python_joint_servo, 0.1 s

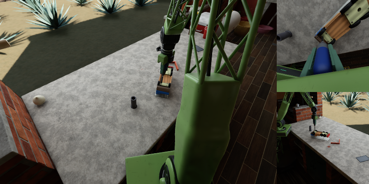R joints 7 22 125 -2 34 -43, 645 -76 216, -2 -1 -100, 61 -79 0, 32. Torso joints 580. Base. Head -8 48. Camera 18 184 739, 66 -9 -74, -14 -99 0
arm.servo_j([0.124, 0.393, 2.179, -0.027, 0.585, -0.756])
arm.gripper.move(0.032)
torso.move(0.580)
base.move(0.000, 0.000, 0.000)
head.move(-0.138, 0.838)

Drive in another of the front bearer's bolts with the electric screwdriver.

arm.servo_j([0.124, 0.396, 2.181, -0.027, 0.581, -0.756])
arm.gripper.move(0.000)
head.move(-0.136, 0.838)
